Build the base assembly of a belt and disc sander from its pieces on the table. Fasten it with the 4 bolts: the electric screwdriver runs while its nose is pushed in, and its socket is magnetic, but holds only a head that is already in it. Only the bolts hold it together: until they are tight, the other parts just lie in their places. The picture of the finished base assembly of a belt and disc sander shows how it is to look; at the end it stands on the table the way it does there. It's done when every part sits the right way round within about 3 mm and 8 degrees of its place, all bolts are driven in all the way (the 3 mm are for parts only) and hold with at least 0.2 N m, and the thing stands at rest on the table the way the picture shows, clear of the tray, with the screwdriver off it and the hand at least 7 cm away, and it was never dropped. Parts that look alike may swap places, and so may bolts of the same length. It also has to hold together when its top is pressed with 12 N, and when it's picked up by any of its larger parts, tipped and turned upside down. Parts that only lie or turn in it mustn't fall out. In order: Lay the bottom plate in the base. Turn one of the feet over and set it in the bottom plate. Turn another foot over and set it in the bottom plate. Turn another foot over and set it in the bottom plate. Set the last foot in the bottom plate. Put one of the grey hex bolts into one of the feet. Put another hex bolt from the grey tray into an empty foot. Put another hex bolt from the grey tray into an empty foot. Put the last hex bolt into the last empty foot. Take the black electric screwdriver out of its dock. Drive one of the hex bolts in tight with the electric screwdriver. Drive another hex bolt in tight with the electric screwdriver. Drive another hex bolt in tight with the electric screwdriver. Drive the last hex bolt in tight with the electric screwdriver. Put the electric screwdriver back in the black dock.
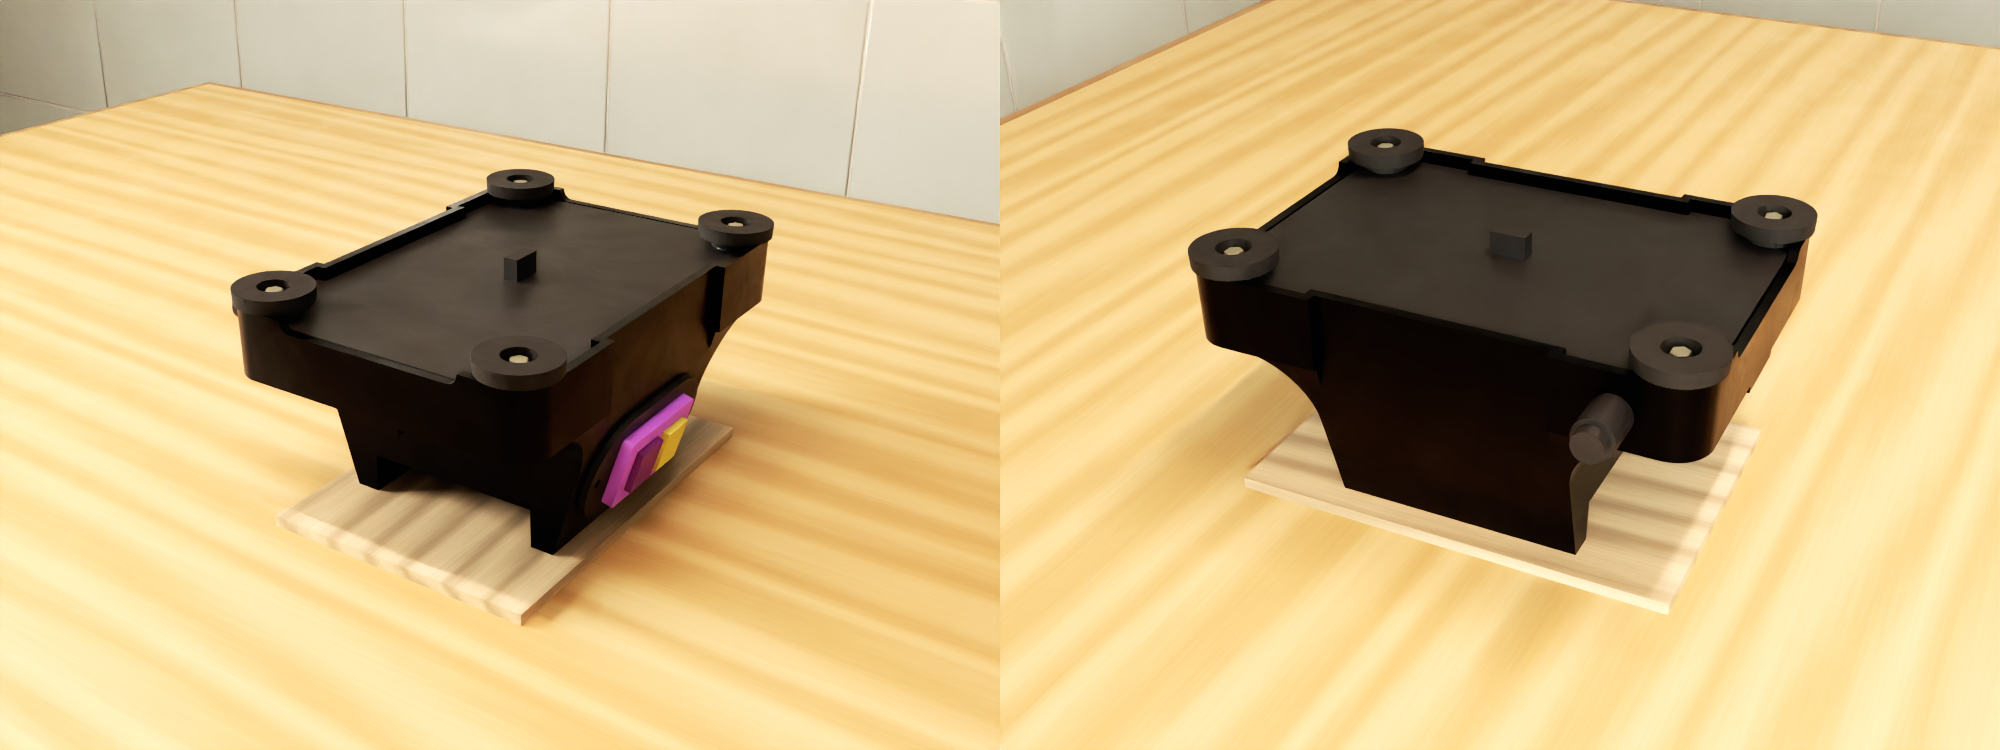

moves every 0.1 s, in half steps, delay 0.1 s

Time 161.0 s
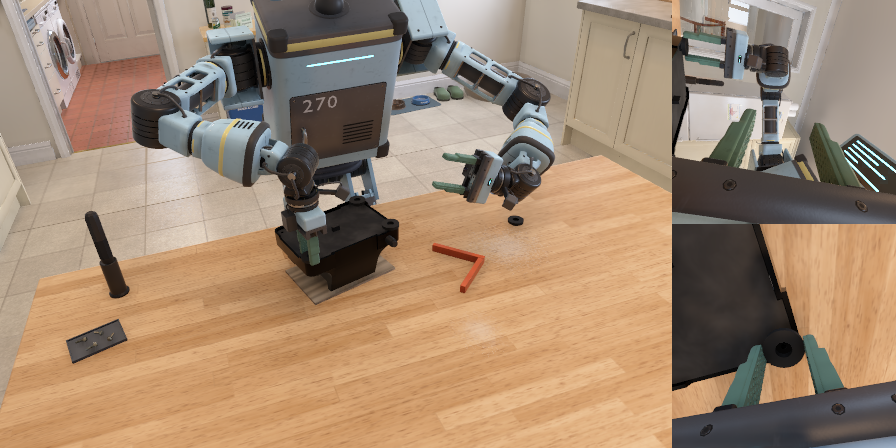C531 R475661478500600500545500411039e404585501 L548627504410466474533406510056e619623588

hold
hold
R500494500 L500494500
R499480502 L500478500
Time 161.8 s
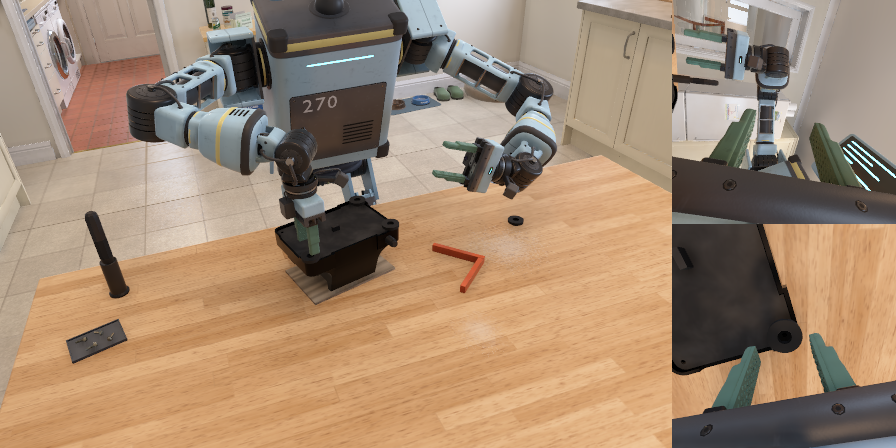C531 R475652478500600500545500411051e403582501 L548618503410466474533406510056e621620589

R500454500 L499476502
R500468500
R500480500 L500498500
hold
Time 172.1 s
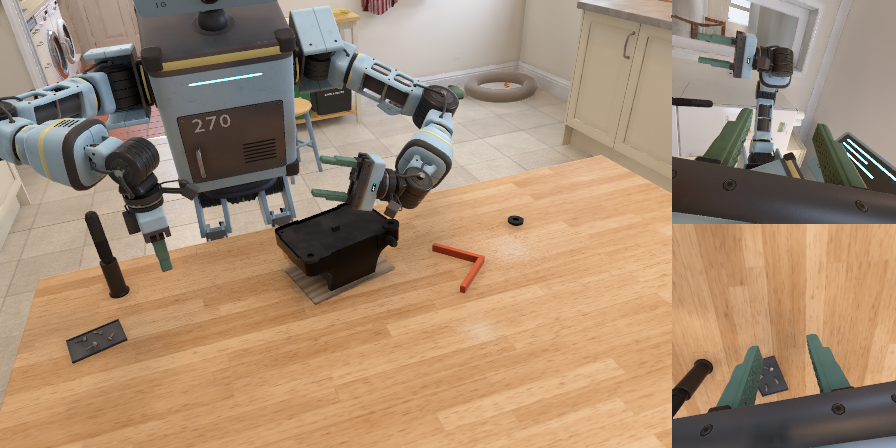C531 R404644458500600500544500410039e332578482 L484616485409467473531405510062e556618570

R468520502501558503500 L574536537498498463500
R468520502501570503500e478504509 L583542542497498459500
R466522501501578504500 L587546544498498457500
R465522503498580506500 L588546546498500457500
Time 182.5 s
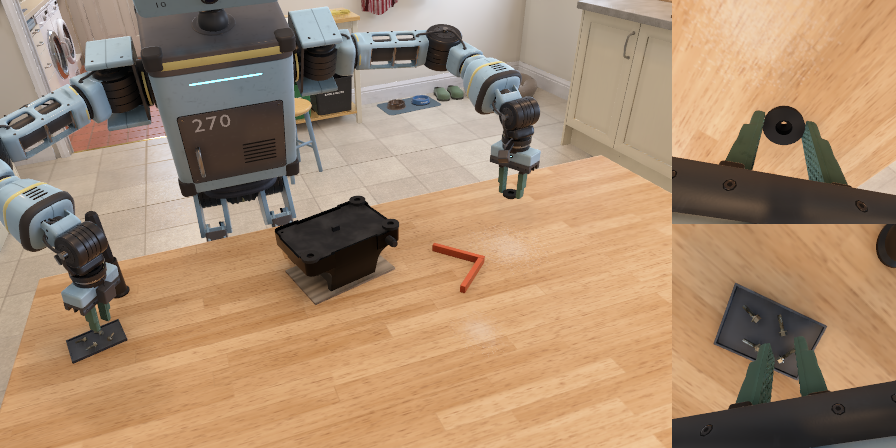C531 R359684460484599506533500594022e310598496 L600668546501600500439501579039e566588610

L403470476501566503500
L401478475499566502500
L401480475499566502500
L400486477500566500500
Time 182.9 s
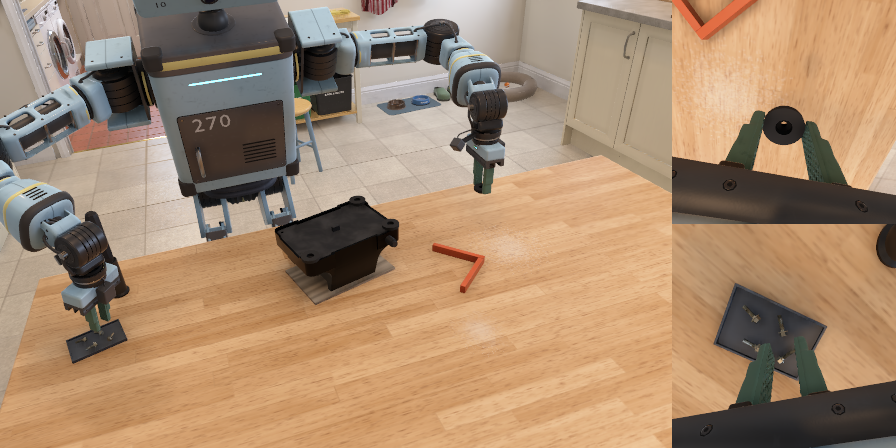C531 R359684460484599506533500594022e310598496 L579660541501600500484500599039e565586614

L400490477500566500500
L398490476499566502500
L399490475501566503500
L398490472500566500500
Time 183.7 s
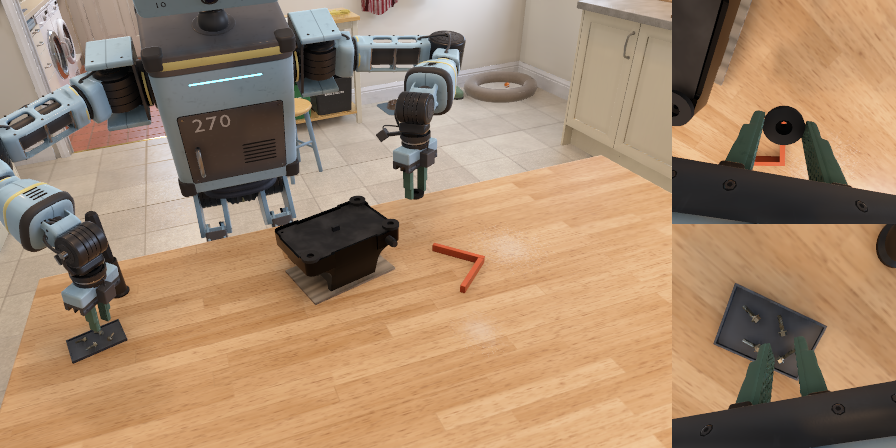C531 R359684460484599506533500594022e310598496 L536655529501600499575500566039e567591599

L400492471499566502500
L399488473500566500500
L399486475500566500500
L397488474500564500500e469514399
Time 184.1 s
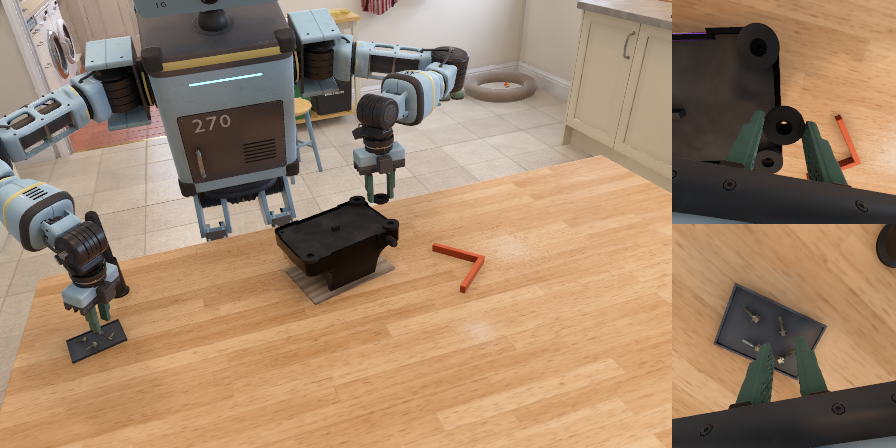C531 R359684460484599506533500594022e310598496 L514653523500600499598500522039e565597581

L394490475500564500500
L396490476500566500500
L396492476502566501500
L397490474499566502500
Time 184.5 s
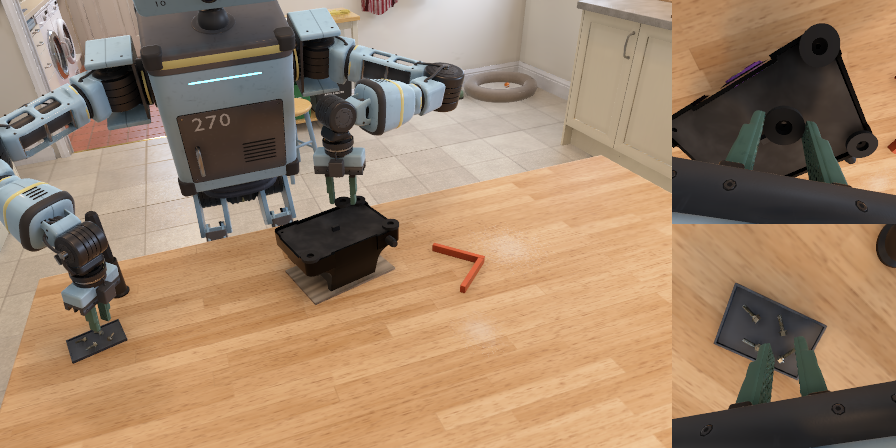C531 R359684460484599506533499594022e310597496 L492651517501600500596499473039e556601558

L397492474499566502500e431500405
L401498475500564500500
L405502475500562500500
L424516481499552502500
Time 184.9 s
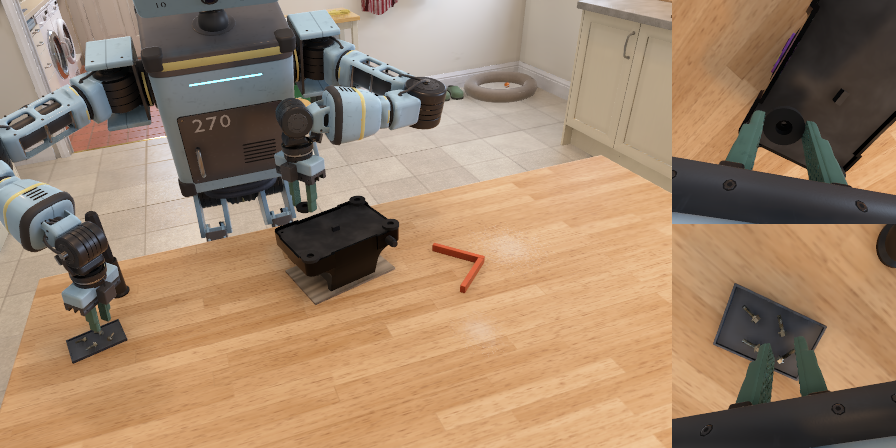C531 R359684461484599506533499594022e310598496 L469649511500600500572500431039e541602537

L451532490499542502500
L476538496499528502500
L492534497
L498524499500502500500
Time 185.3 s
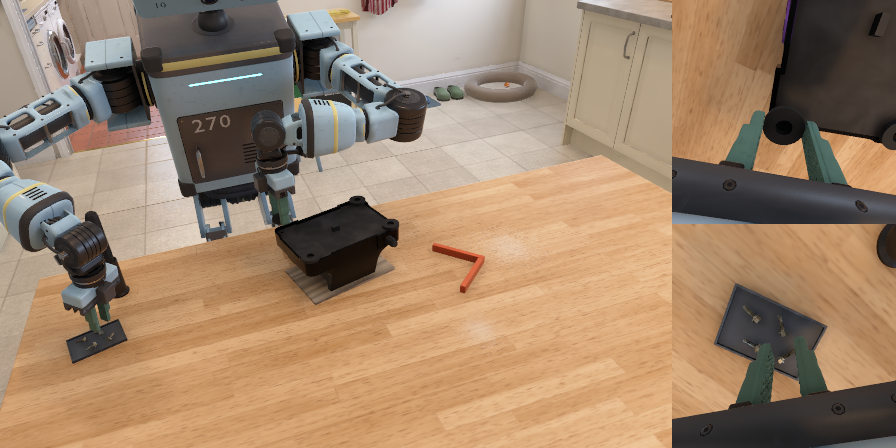C531 R359684460484599506533500594022e310598496 L457655508500600500546500411039e531604530

hold
hold
hold
L502500501
hold
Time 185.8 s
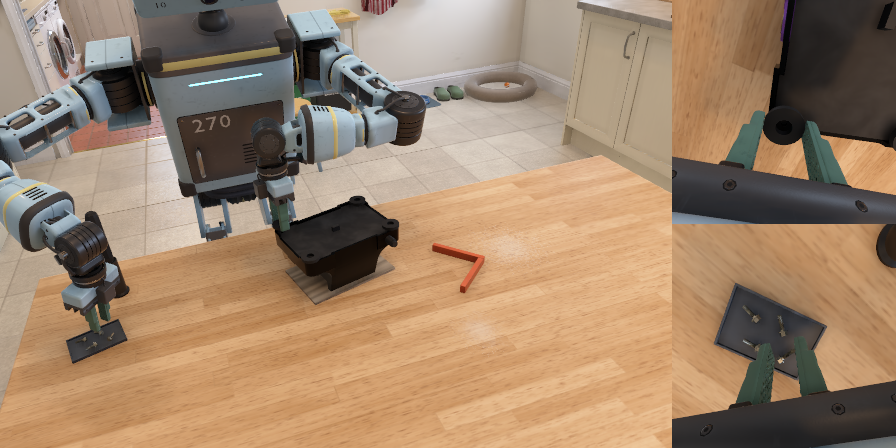C531 R359684460484599506533500594022e310598496 L457658508500600500545500411039e531606530

hold
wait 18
L503506499
L503510499
L503510499
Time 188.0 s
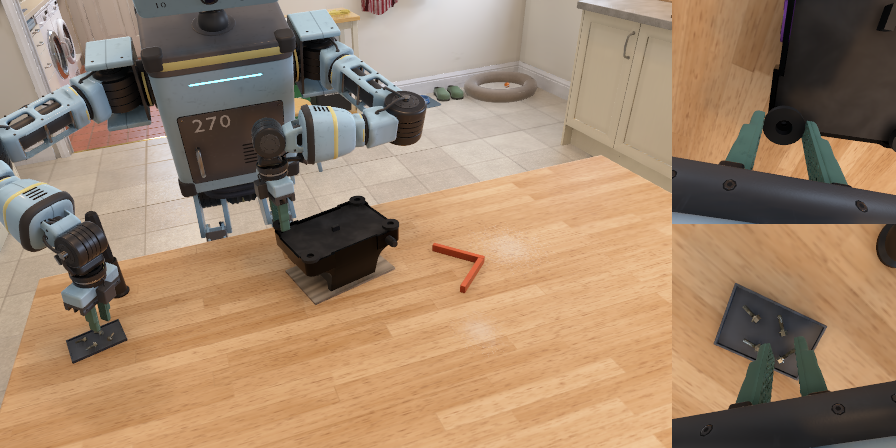C531 R359684460484599506533500594022e310598496 L457658508500600500545500411039e531606530

L500508500
hold
L497504501
L498504499
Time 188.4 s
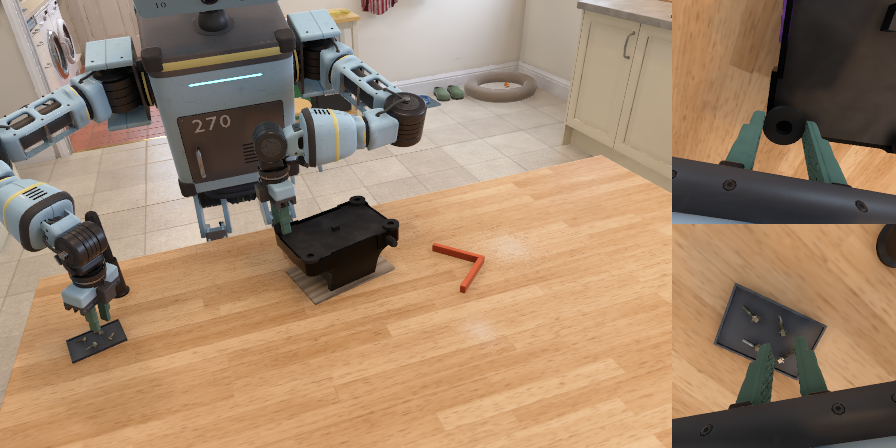C531 R359684460484599506533500594022e310598496 L458660508500600500545500411039e531607531

L500506500
L500506500
L500508500
L500500500
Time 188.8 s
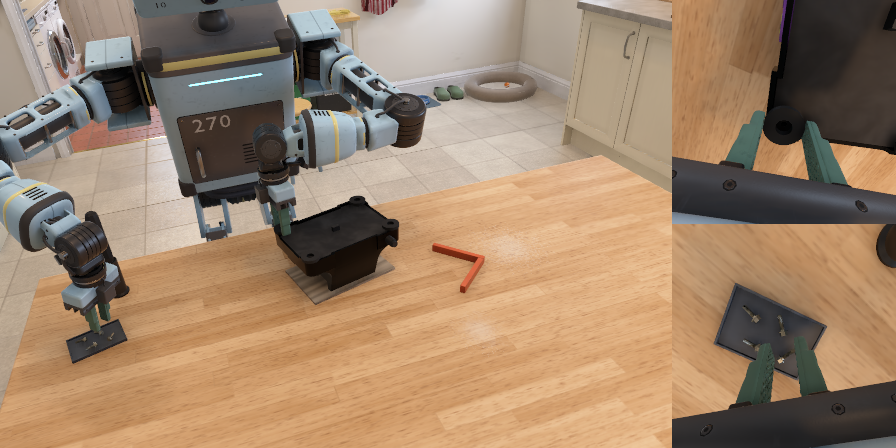C531 R359684460484599506533500594022e310598496 L457661508500600500545500411039e531608531

hold
hold
hold
hold
hold
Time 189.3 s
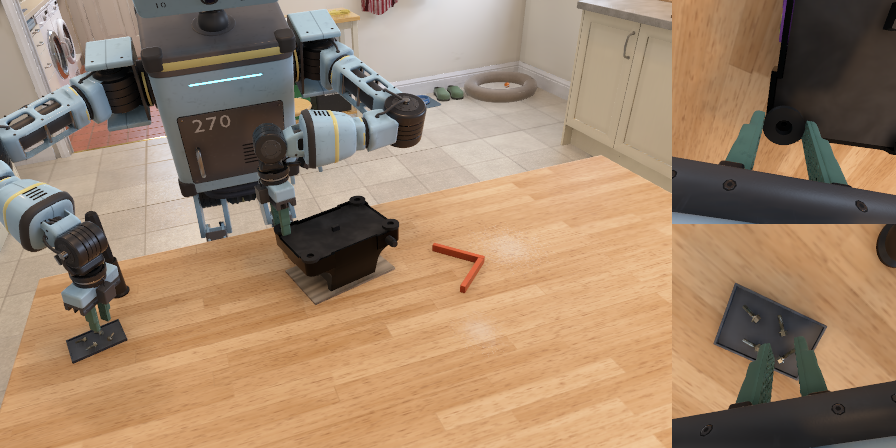C531 R359684460484599506533500594022e310598496 L457661508500600500545500411039e531608531

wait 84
R500500500500500500493
R497508501
R495518503
R495526503
R496530501
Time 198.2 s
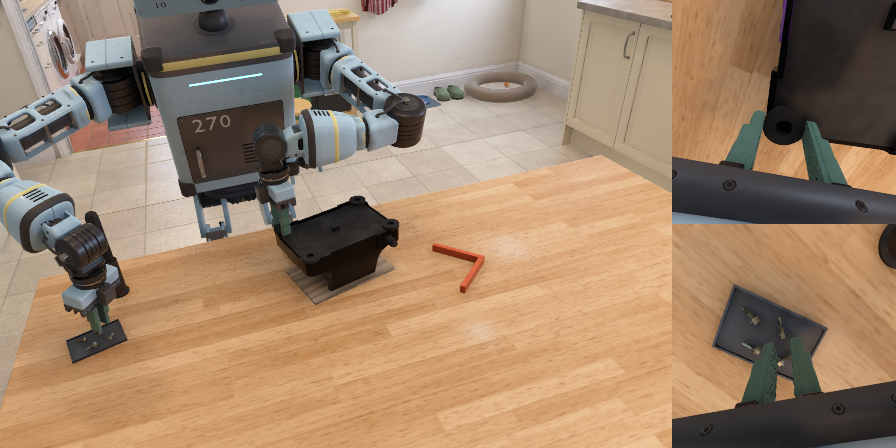C531 R359686461484599506533499594015e310599496 L458661508500600500545500411039e531608531

R498526499
R500518500
R502512501
hold
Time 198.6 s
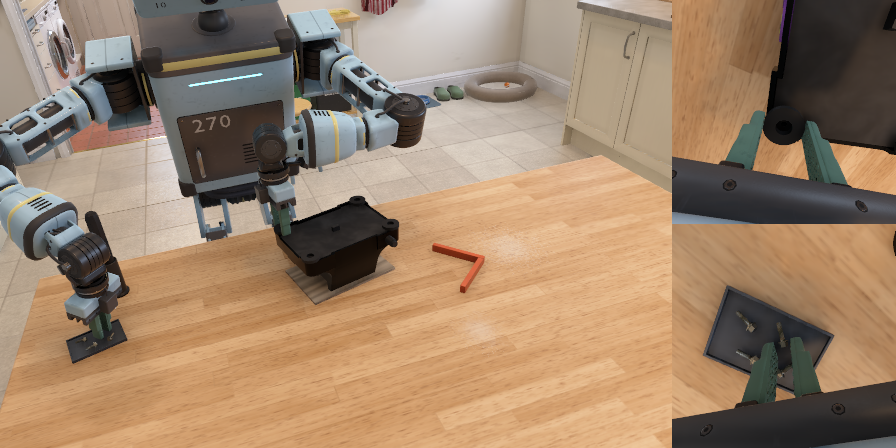C531 R358691461484599506533499594015e311601496 L457661508500600500545500411039e531608531

R501502498
R501500498500500500485
R500500500
hold
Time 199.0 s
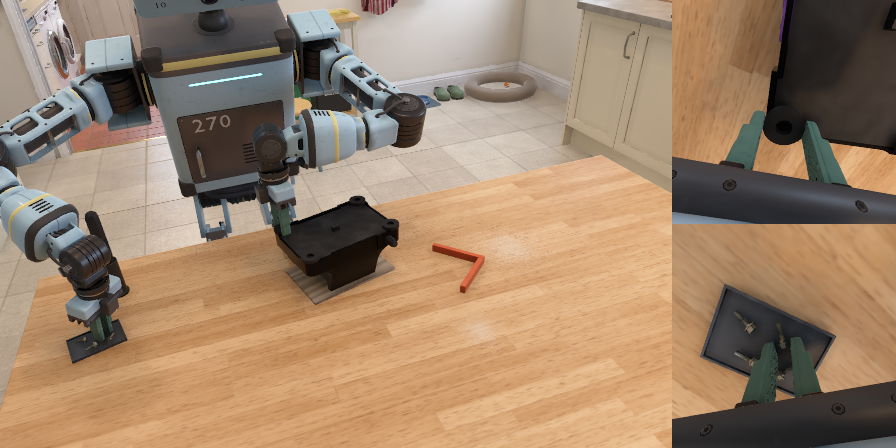C531 R359692461484599506533499594015e311601496 L457661508500600500545500411039e531608531

hold
hold
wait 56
L500500500500500500514
L500500500500500500512
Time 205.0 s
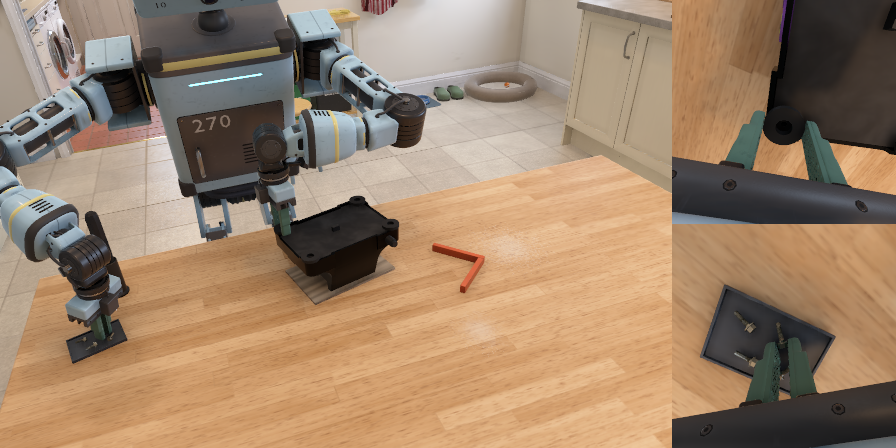C531 R359692461484599506533499594011e311601496 L457661508500600500545500411040e531608531

hold
hold
R500496500 L499496502
R500480500 L499484502
R501460498501500498500 L504468501
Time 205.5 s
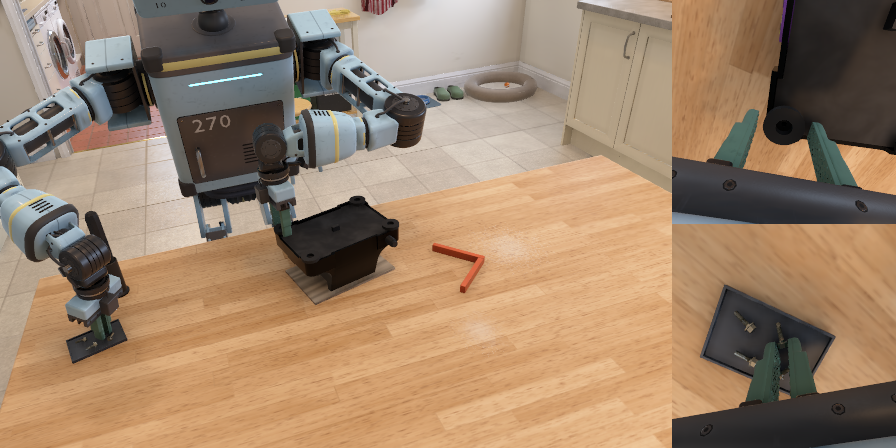C531 R359692461484599506533499594011e311601496 L457660508500600500545500411051e531608531

R504436499503498492500 L520454503
R515422501504494487500 L543452504
R547422497506492483500e497470497 L570464511
R581434491507492479500 L592480514
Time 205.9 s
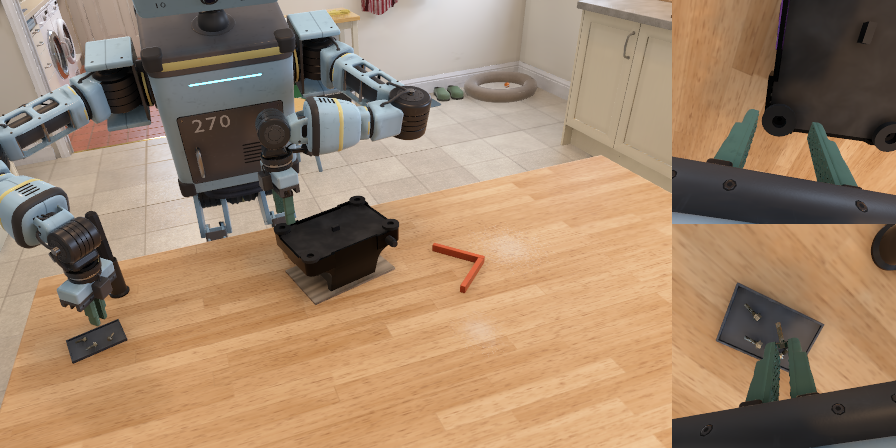C531 R360679460489599507531497595011e307597498 L462652509500600500545500411051e535603532

R602448484507490479500 L602490515
R608460479506490477500 L602494515
R609470477506490477500 L601498515
R609476477504492476500e559502463 L601500513
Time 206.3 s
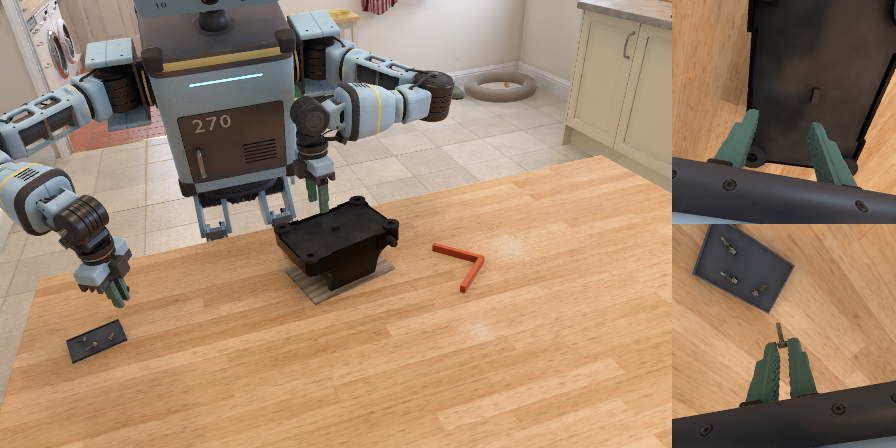C531 R380667458504599512523488596011e314595492 L483649512500600500545500411051e551599548

R610480480504492476500 L603500513
R609484482504492476500 L603500513499500497500
R611488484502492475500 L604500512
R610484486501492477500 L602498511e528476581
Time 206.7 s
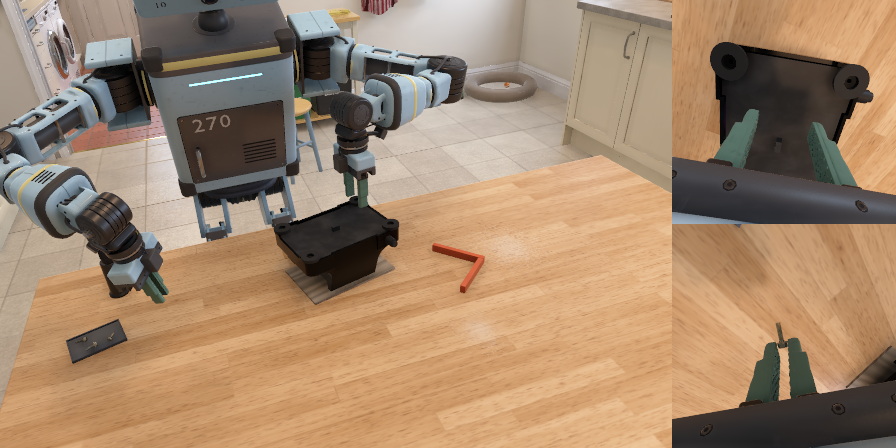C531 R404662453521596516514481597011e328596484 L505649515500600500545500411051e561596568

R611482491501492477500e566510478 L601498513
R613482498500490475500 L603500513
R610480505500492475500 L605500514
R608482513501492477500 L602500515
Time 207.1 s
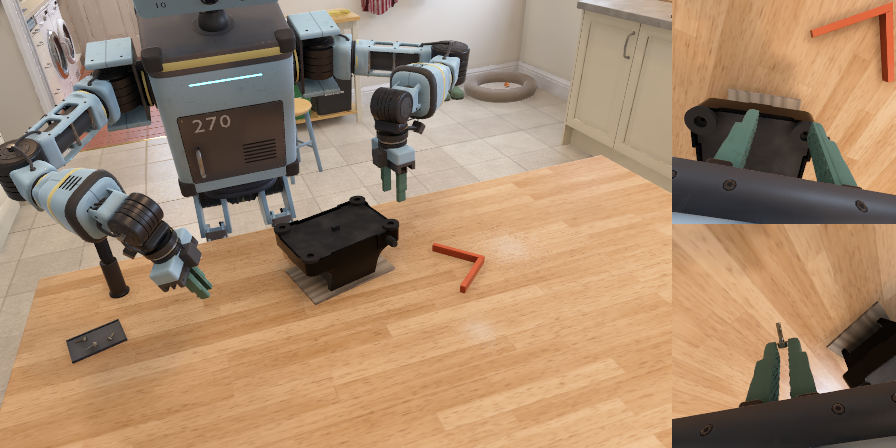C531 R428658451536591519504478598011e342599480 L527648518501600500545500411051e566592585

R607478519499492477500e558512492 L601496515
R607480525500492475500 L599496514
R605482533500494475500 L595498511
R604480541498494474500 L589500511
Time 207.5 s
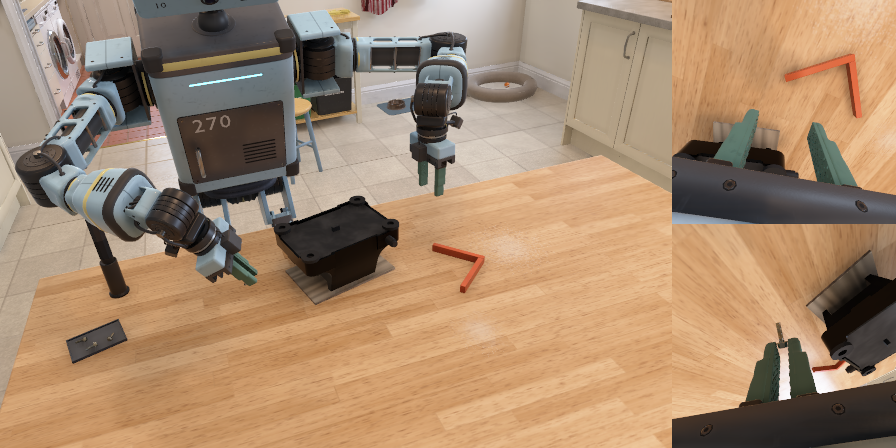C531 R451654455550584522494478597011e355603478 L549648522500600500545500411051e567590596

R602478547498494476500e549514504 L575500510
R600480555498494476500 L561500508
R594480561498494474500 L545500504
R586482565498494474500e537520508 L528500503
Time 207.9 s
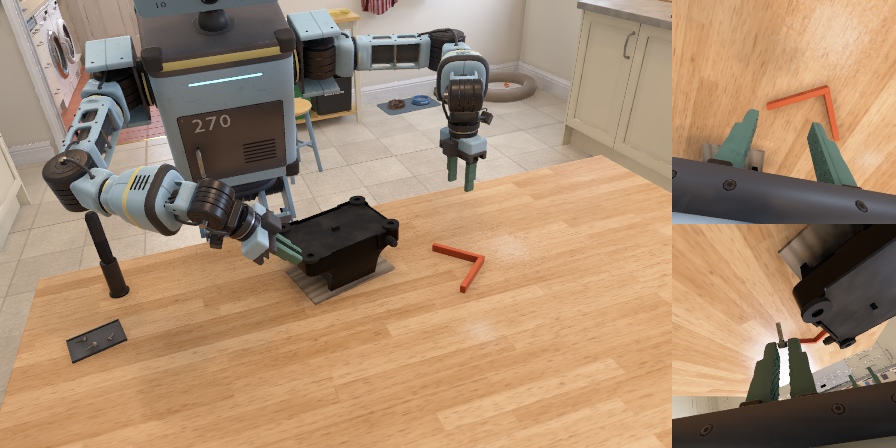C531 R474650466563574524486481597011e366607479 L566648524500600500545500411051e567588601

R583478568498494476500 L515498501
R581476572498496476500
R582480570498496474500
R582482570496496473500
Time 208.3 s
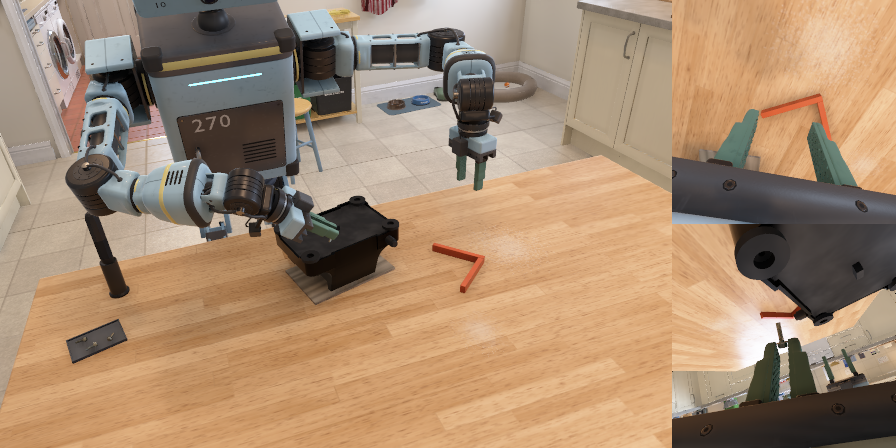C531 R492645480575561526478486597011e375611481 L570648524501600500545500411051e567588601

R584486570496496475500e554520520
R585488575496496475500
R581496572496498475500
R571508564497498478500
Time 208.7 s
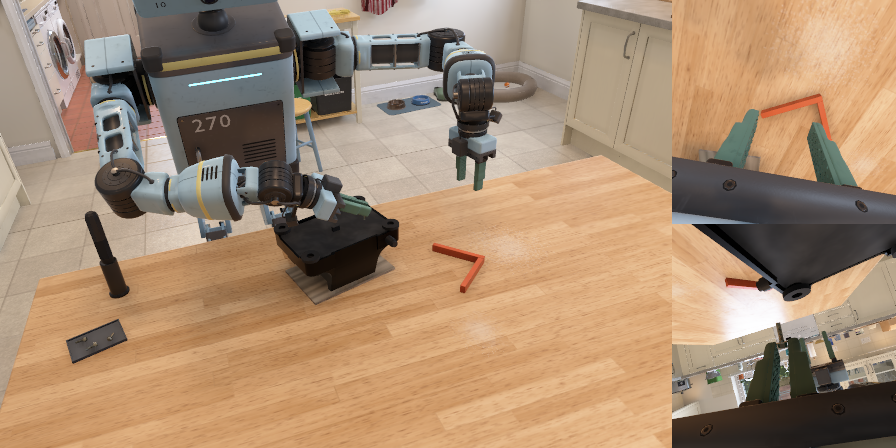C531 R510642496584547527473493596011e387616486 L570648524501600500545500411051e567588601

R549526544496498482500
R528540524496500486500
R510542508499500491500e506534521
R502534501
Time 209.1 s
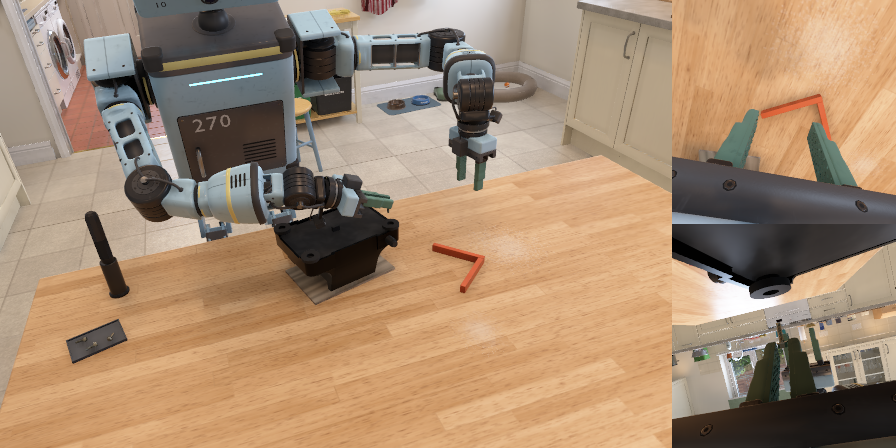C531 R522647506589536527471499596011e395625494 L570648524501600500545500411051e567588601

R500518500
hold
R500500500
hold
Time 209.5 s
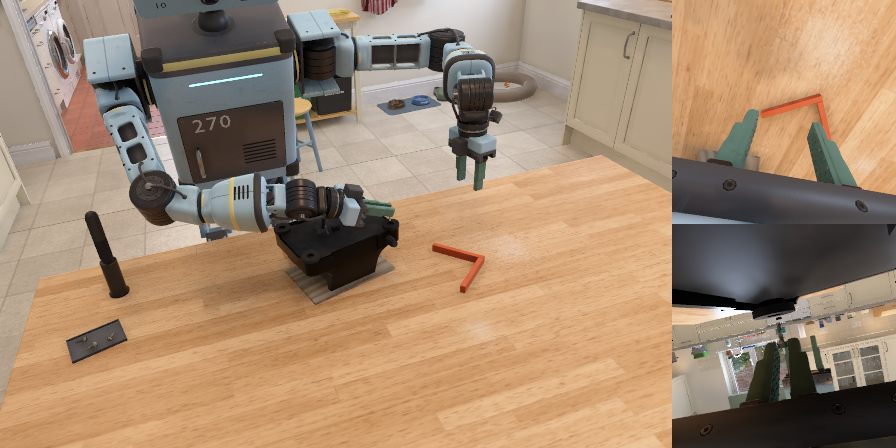C531 R522651506590534527471500596011e395628495 L570648524501600500545500411051e567589601

hold
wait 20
R500504500
R500508500
R502510501
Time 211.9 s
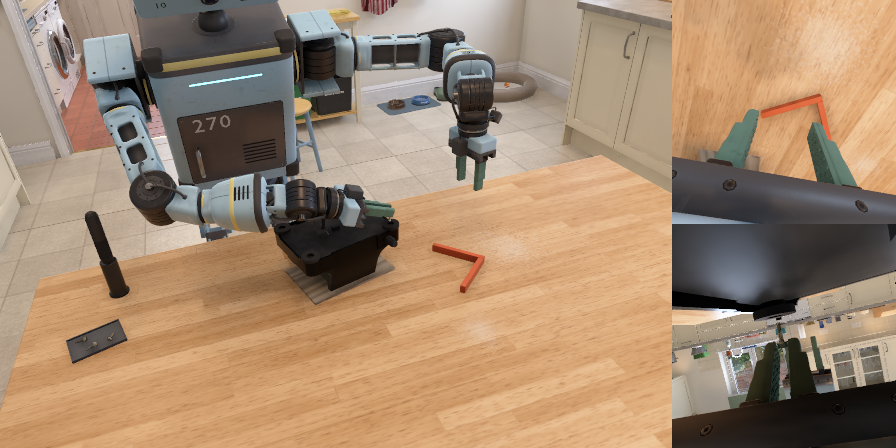C531 R522652506590535527471500596011e395628495 L570648524501600500545500411051e567589601

R502512501
R502512501
R500510500
R500506500
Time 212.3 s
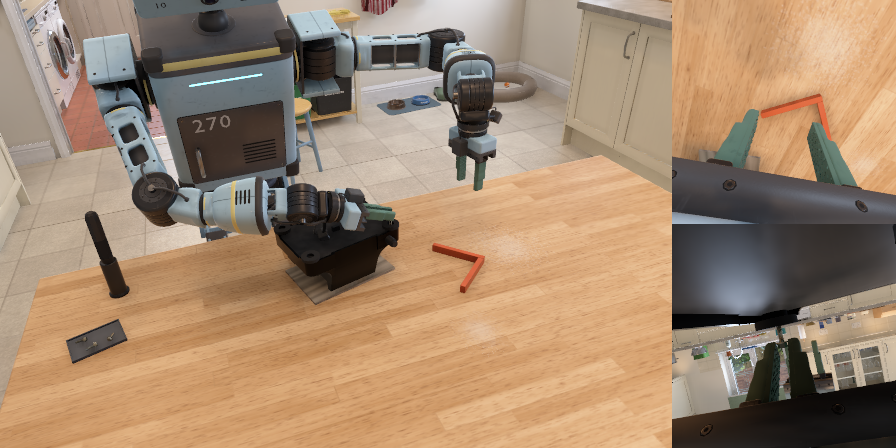C531 R522654506590534527471500596011e396629497 L570648524501600500545500411051e567589601

R501504498
R501502498
R500502500
R500502500
hold
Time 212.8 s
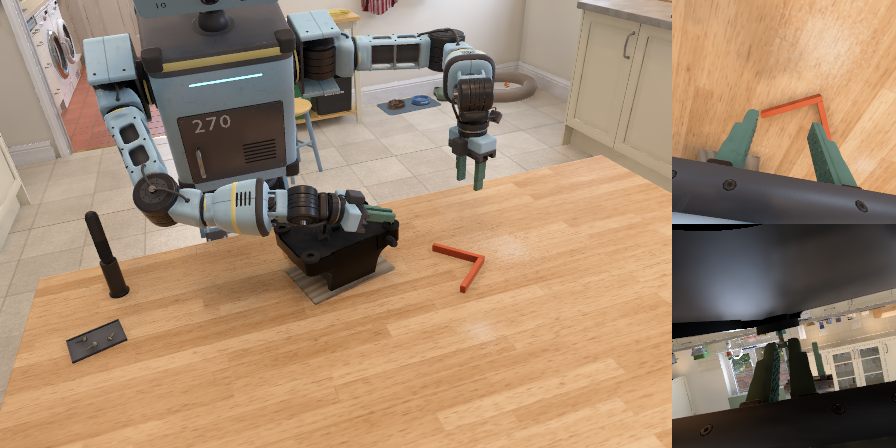C531 R522655506590534527471500596011e396630497 L570648524501600500545500411051e567589601

R498502499
R498504499
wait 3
R498506499
hold
R500500500500500500500
